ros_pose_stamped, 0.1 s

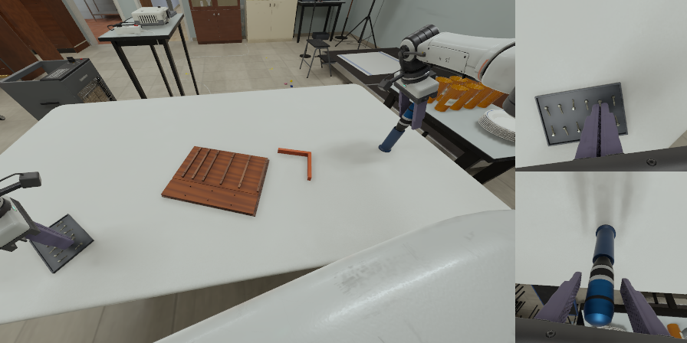R 462 -721 141, -16 -48 -86, 95 -31 0, 66. L 454 403 25, 1 1 -100, -80 -60 -1, 2. Base. Head -20 50. Camera 142 -26 492, 60 -22 -77, -34 -94 0
right_pose: {position: {x: 0.4624, y: -0.7209, z: 0.1412}, orientation: {x: 0.782, y: 0.565, z: -0.212, w: 0.153}}
right_gripper: {position: 0.0656}
left_pose: {position: {x: 0.4541, y: 0.4030, z: 0.0251}, orientation: {x: -0.893, y: 0.449, z: -0.002, w: 0.004}}
left_gripper: {position: 0.0017}
base: {forward: 0.0000, left: 0.0000, turn_left: 0.000}
head: {pan: -0.348, tilt: 0.874}

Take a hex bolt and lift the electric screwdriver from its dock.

right_pose: {position: {x: 0.4625, y: -0.7207, z: 0.1410}, orientation: {x: 0.783, y: 0.564, z: -0.211, w: 0.155}}
right_gripper: {position: 0.0256}
left_pose: {position: {x: 0.4542, y: 0.4030, z: 0.0250}, orientation: {x: -0.893, y: 0.449, z: -0.002, w: 0.004}}
left_gripper: {position: 0.0000}
base: {forward: 0.0000, left: 0.0001, turn_left: 0.000}
